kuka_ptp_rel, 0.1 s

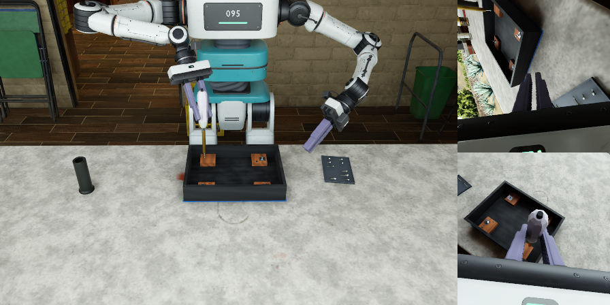R joints 100 50 -104 134 -128 62 -111, 463 -98 204, 57 29 -77, 45 -89 0, 28. L joints -4 67 -15 110 98 -40 45, 453 249 75, 46 -64 -62, -42 46 -78, 9. Torso joints 354. Base. Camera 1538 -31 781, -83 1 -56, 1 100 0

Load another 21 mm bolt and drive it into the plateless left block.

R: PTP_REL {A1 -0.54, A2 0.01, A3 -0.26, A4 -0.10, A5 -0.77, A6 -0.20, A7 0.15}
R: GRIP(0.2)
L: PTP_REL {A1 1.38, A2 -0.03, A3 -0.68, A4 -0.36, A5 -0.97, A6 -1.60, A7 -2.90}
L: GRIP(9.3)
